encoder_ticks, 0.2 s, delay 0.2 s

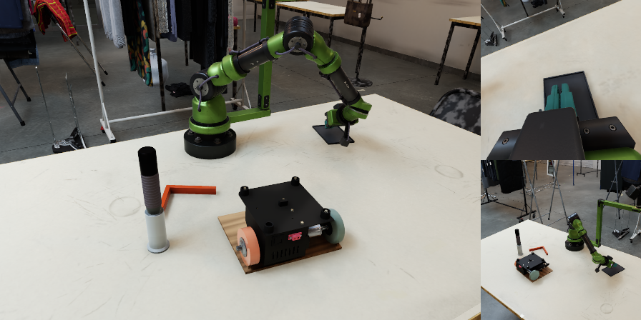R joints -33 54 32 97 -130 -67 69, 79 426 35, -78 23 -58, 29 96 0, 6. Camera 1000 -427 557, -77 42 -49, 47 88 2
1673,2662,2412,3147,572,1288,2835,6

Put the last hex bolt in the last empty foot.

1699,2575,2359,3178,550,1252,2902,0
